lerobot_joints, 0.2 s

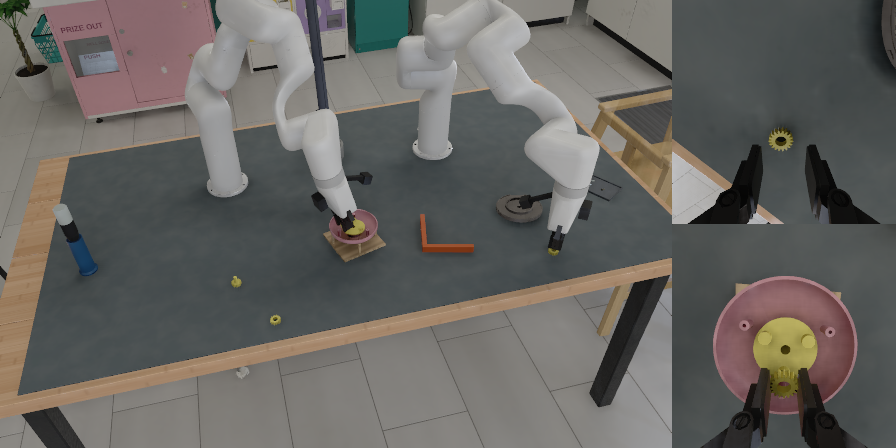R joints 105 28 -73 130 53 51 -113, 418 -43 88, -6 19 -98, 94 34 1, 23. L joints 19 35 -37 107 29 47 -162, 593 471 55, 0 -1 -100, -78 62 0, 37. Camera 1552 -257 1082, -74 13 -66, 22 97 -6
{"right_j1.pos": 105.1, "right_j2.pos": 28.3, "right_j3.pos": -73.0, "right_j4.pos": 129.8, "right_j5.pos": 52.5, "right_j6.pos": 51.1, "right_j7.pos": -113.0, "right_grip.pos": 26, "left_j1.pos": 18.6, "left_j2.pos": 34.9, "left_j3.pos": -37.4, "left_j4.pos": 107.4, "left_j5.pos": 28.5, "left_j6.pos": 47.3, "left_j7.pos": -162.1, "left_grip.pos": 42}

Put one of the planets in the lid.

{"right_j1.pos": 104.3, "right_j2.pos": 28.6, "right_j3.pos": -72.0, "right_j4.pos": 129.8, "right_j5.pos": 53.2, "right_j6.pos": 50.8, "right_j7.pos": -113.5, "right_grip.pos": 0, "left_j1.pos": 18.6, "left_j2.pos": 34.9, "left_j3.pos": -37.4, "left_j4.pos": 107.4, "left_j5.pos": 28.5, "left_j6.pos": 47.3, "left_j7.pos": -162.1, "left_grip.pos": 42}
